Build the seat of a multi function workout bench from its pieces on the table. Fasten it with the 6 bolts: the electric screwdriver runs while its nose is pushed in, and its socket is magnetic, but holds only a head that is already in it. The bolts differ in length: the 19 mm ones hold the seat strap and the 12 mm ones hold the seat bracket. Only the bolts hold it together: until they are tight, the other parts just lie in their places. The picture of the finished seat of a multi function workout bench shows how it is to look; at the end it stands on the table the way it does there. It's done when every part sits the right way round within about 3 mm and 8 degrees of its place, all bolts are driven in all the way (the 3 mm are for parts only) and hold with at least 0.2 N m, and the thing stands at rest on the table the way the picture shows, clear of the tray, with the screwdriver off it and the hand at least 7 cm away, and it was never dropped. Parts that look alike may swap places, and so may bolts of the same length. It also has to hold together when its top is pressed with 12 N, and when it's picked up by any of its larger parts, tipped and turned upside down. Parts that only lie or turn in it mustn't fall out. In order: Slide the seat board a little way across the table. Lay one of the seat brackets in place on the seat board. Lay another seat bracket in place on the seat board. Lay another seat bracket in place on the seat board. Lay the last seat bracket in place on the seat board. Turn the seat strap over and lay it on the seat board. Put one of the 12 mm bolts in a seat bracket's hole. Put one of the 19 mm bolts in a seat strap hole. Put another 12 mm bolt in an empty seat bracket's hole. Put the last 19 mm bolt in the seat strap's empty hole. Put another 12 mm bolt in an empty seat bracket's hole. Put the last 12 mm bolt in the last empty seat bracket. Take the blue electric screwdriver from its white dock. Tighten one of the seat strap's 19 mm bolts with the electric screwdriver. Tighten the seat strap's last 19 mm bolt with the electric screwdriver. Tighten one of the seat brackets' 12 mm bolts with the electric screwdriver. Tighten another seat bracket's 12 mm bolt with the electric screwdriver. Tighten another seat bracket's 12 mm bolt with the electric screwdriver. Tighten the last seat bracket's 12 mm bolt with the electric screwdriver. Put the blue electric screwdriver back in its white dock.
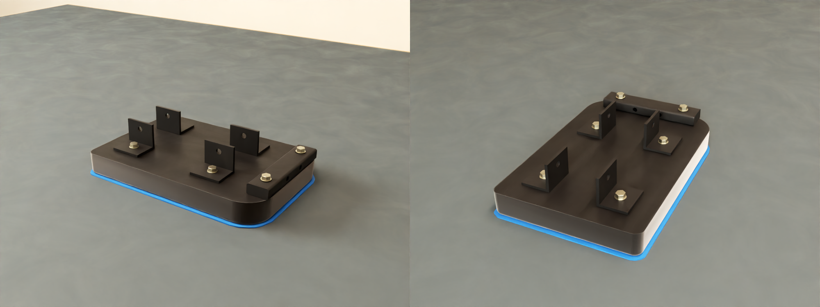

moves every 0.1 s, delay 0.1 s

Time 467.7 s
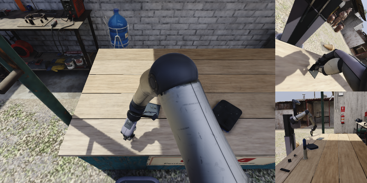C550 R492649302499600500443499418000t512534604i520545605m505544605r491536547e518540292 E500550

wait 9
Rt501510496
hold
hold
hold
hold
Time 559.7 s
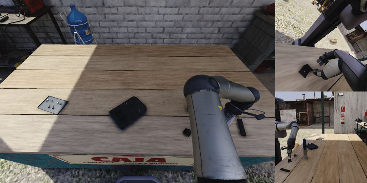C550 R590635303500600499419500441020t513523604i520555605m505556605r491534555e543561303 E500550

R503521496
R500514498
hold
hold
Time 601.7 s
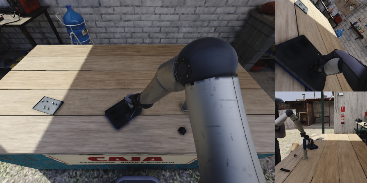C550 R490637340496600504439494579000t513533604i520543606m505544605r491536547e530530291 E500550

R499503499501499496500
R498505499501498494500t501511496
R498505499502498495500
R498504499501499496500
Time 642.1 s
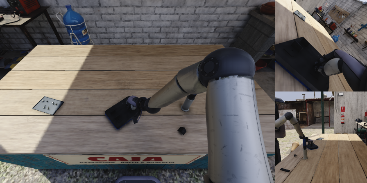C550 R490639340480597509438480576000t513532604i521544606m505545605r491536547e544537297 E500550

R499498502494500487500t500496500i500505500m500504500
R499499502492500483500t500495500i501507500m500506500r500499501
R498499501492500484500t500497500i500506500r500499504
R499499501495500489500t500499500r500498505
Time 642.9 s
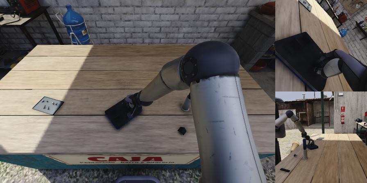C550 R491640341500600500436500577012t513527604i520552606m505551605r491534554e532533294 E500550

hold
R500501499
R501499499
R501495499
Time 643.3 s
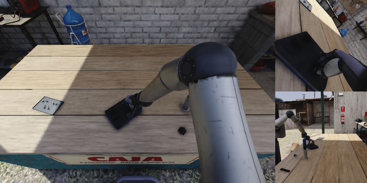C550 R491640340500600500436500577011t513528604i520552606m505551605r491534555e532533294 E500550

R500490499t500495501i500504500m500504500
R499484499
R498481499t500496500
R498482500m500502500
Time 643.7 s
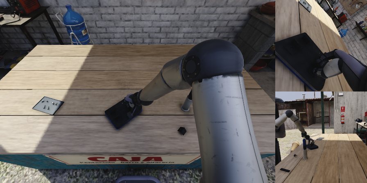C550 R491636340500600500436500577019t513523605i520555606m505555605r491534555e533530292 E500550

R499485500m500501500
hold
hold
hold
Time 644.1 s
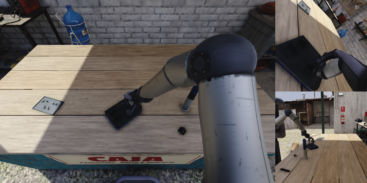C550 R491633340500600500436500577020t513523604i520556606m505556605r491534555e534528291 E500550

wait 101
Rt500499500i500502500m500499500
Rt500492502i499510502m499493495
Rt500481502i498521502m499482480
Rt500473500i495527499m500482466
Rt500475497i495522496m501491470
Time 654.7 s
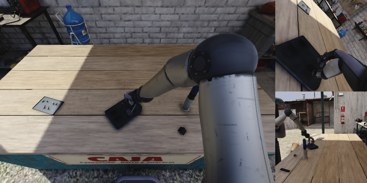C550 R491633340500600500436500577030t513514606i520567608m504546598r491534555e534528291 E500550

Ri495512496m501499480
Rm500500490
hold
Ri499503499
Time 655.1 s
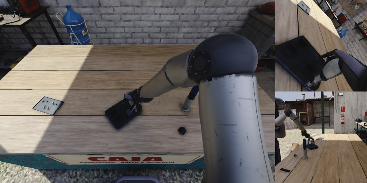C550 R491633340500600500436500577058t512491604i514586605m505537565r491534555e534528291 E500550

Rm500500499
hold
hold
hold
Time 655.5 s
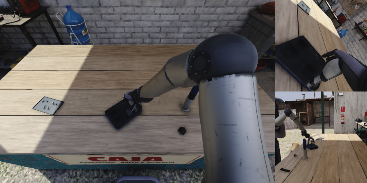C550 R491633340500600500436500577061t512489603i513589604m505536563r491534555e534528291 E500550

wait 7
R501499499 B500501500
R502499499 B500502500
R503499500 B500503500
R503500500 B500503500
R505500500 B500504500
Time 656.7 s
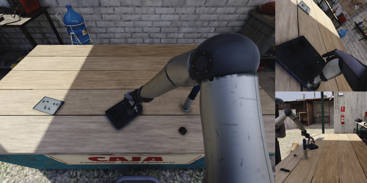C550 R491633341500600500436500576061t512489603i513589604m505536563r491534555e534528291 E500550

R506500499 B500506500
R507499499 B500507500
R508499499 B500507500
R509499499 B500508500
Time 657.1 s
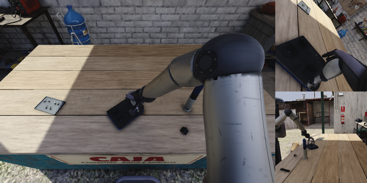C550 R490635338500600500435500576061t512489603i513589604m505536563r491534555e534530288 E500550

R511499500 B500509500
R511500500 B500510500
R512500500 B500510500
R513500499 B500511500
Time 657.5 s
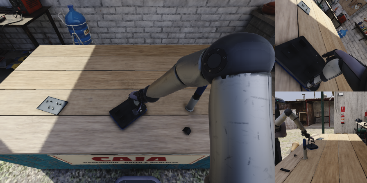C550 R495635340500600500436500577061t512489603i513589604m505536563r491534555e538530290 E500550

R514499499 B500512500
R515499499 B500513500
R516499499 B500513500
R517499499 B500514500
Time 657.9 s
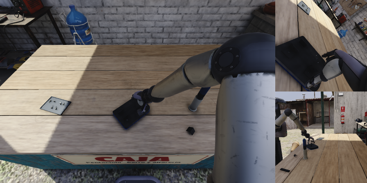C550 R501634339500600500436500577061t512489603i513589604m505536563r491534555e544529289 E500550

R518499500 B500515500
R518500500 B500515500
R518500500 B500515500
R519500499 B500516500
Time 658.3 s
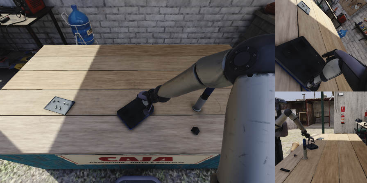C549 R506636343500600500437500577061t512489603i513589604m505536563r491534555e548531292 E500550

R520499499 B500517500
R520499499 B500517500
R521499499 B500517500
R522500499 B500517500
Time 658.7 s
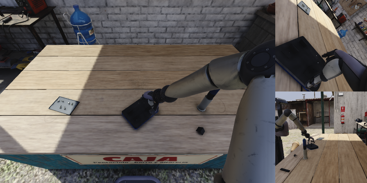C550 R513635340500600500437500578061t512489603i513589604m505536563r491534555e556531288 E500550

R522500500 B500518500
R522500500 B500518500
R521499500 B500518500
R522499499 B500518500
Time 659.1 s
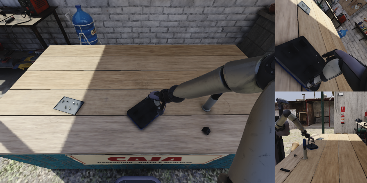C551 R520637338500600500436500577061t512489603i513589604m505536563r491534555e563535284 E500550

R523499499 B500519500
R523499499 B500519500
R522499500 B500519500
R522499500 B500518500
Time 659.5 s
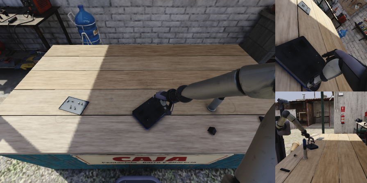C550 R527635340500600500436500577061t512489603i513589604m505536563r491534555e571535282 E500550

R522499500 B500518500
R522500499 B500518500
R521500499 B500518500
R521500499 B500517500
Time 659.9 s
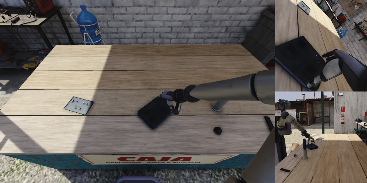C549 R537632340500600500436500577061t512489603i513589604m505536563r491534555e580534279 E500550

R521499500 B500517500
R521499500 B500517500
R520499500 B500517500
R519499500 B500516500
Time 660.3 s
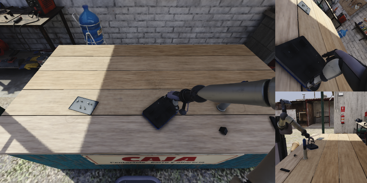C550 R541635342500600500436500577061t512489603i513589604m505536563r491534555e583541277 E500550

R519499499 B500515500
R518499499 B500515500
R518500499 B500515500
R516500500 B500514500
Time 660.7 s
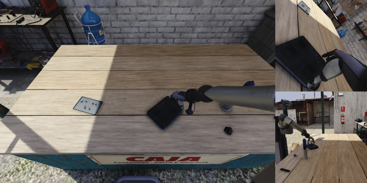C551 R551638337500600500438500578061t512489603i513589604m505536563r491534555e590546268 E500550

R516499500 B500513500
R516499500 B500512500
R515499500 B500512500
R513499499 B500511500
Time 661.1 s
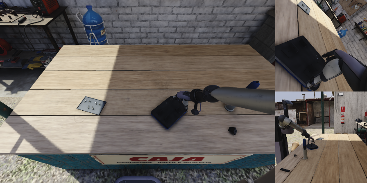C549 R554634341500600500437500578061t512489603i513589604m505536563r491534555e592546269 E500550

R512499499 B500511500
R511499499 B500510500
R511500500 B500509500
R510500500 B500508500
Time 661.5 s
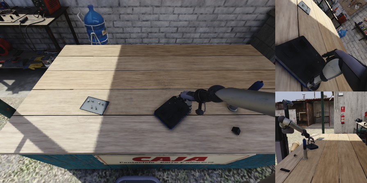C550 R562636339500600500436500576061t512489603i513589604m505536563r491534555e599550265 E500550

R509500500 B500507500
R507499500 B500506500
R506499500 B500505500
R505499500 B500504500
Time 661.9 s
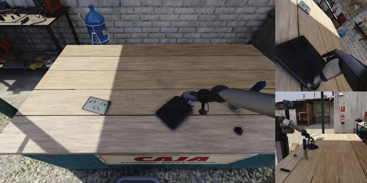C550 R565632339500600500436500577061t512489603i513589604m505536563r491534555e600548263 E500550

R504499499 B500504500
R503499499
B500502500
hold
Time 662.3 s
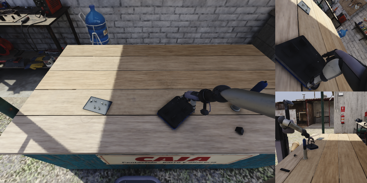C550 R567632339500600500436500577061t512489603i513589604m505536563r491534555e601548262 E500550

R500500500
hold
hold
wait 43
R505498496499496499500t500508501i500492501
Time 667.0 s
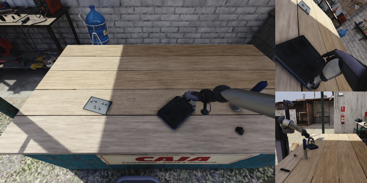C550 R567632339500600500436500577061t512489603i513589604m505536563r491534555e601548262 E500550

R515495491496488496500t500512501i500488501
R529492485493478492500t500515501i500488501
R540490480491469489500i500496500
R547491477490463486500i500494500m500500499
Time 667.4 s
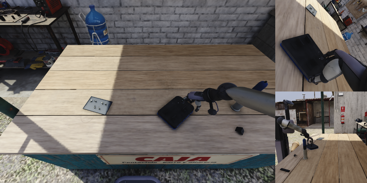C550 R573631336506600496426507567041t513503605i513576605m505536563r491534555e603551260 E500550

R551492475491460484500t500508500i500489500m500500497r500500498
R552495474492459482500t500507500i500489500
R550497474494461482500t500508500i500491500m500500497r500500497
R548498475496463482500t500498500i500504500m500500502r500500502
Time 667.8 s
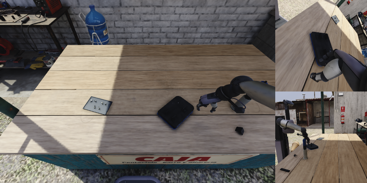C550 R592629327528596494407529522026t512512605i513565605m505536559r491534553e604552258 E500550

R546498476498465483500
R547498475500464483500
R550498473502462482500e512514469
R550500474504461482500e511511465
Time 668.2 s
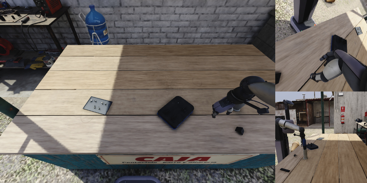C550 R606628320544590506411544489032t512509605i513570605m505536562r491534555e605552255 E500550

R546503476505463484500e499480477
R541504478506467486500e486452492
R536503479506473488500e478443501
R531501481506479490500e480455502
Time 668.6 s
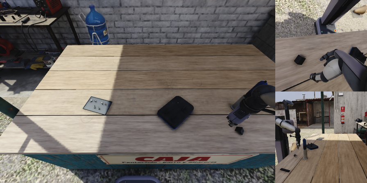C550 R621629314551580531431560459032t513509605i513571605m505536562r491534555e606549247 E500550

R525501485505484493500e485472502
R519501489504488495500e490483501
R513501492502491496500
R509500494502493497500e496493501
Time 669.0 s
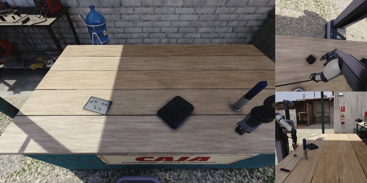C550 R629632310549574546446568450032t513509605i513571605m505536562r491534555e599539248 E500550

R505500496501495498500
R504500498501496499500
R501500499
hold
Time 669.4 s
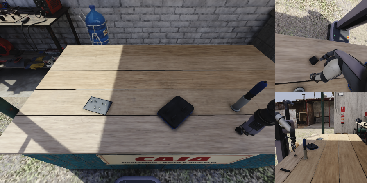C550 R630633309548572550449569448032t513509605i513571605m505536562r491534555e599538248 E500550

hold
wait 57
R500502500e498499504
R500509499
R500516499500501499500e498503514
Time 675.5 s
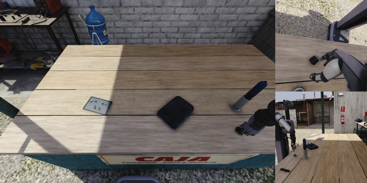C550 R630633309548572550449569448032t513509605i513571605m505536562r491534555e598538249 E500550

R500522500
R500523500
R500521500
R501515500
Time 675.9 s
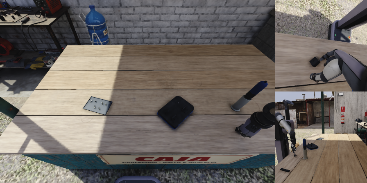C550 R632636308549572549449569449032t513509605i513571605m505536562r491534555e599537252 E500550

R504509504
R506504507
R508502508
R507500507
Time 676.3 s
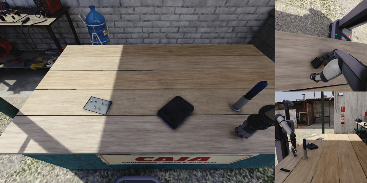C550 R634641309549572549449569449032t513509605i513571605m505536562r491534555e601541254 E500550

R504498505
R502495504
R501492504
R501491504
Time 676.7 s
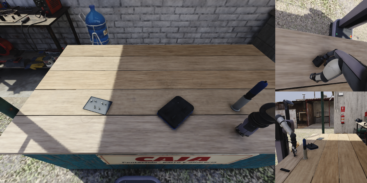C550 R635640311549572549449569449033t513509605i513571605m505536562r491534555e601542254 E500550

R502491505
R503492505
R504493506
R505494506
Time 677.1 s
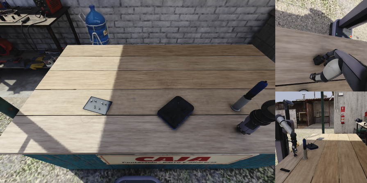C550 R636638312549572549449569449033t513509605i513571605m505536562r491534555e601542254 E500550

R506495506
R506495506
R505496505
R504497505
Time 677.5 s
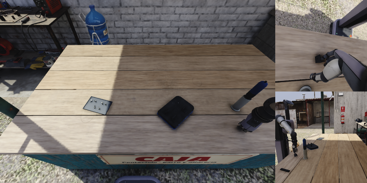C550 R638636315549572549449569449033t513509605i513571605m505536562r491534555e602543255 E500550

R503498504
R503498503
R501495502
R500494500
